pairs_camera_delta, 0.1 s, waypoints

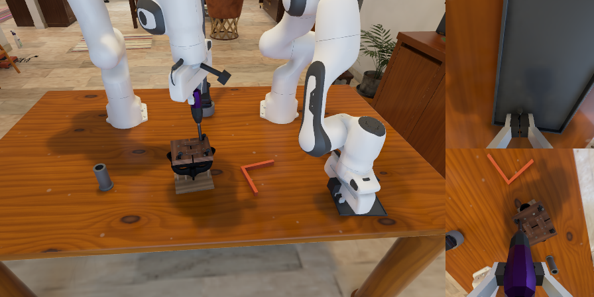R -80 -152 751, 5 75 66, -33 64 -70, 32. L 382 158 851, -1 78 63, 19 62 -76, 2. Camera 669, 1 -78 -63

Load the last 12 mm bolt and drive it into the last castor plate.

R: position x=-1 y=+3 z=+2 rotation rx=-0.3 ry=+0.0 rz=+0.1 grip=-9 | L: position x=+0 y=+0 z=-1 rotation rx=+0.0 ry=-0.4 rz=-0.4 grip=-1
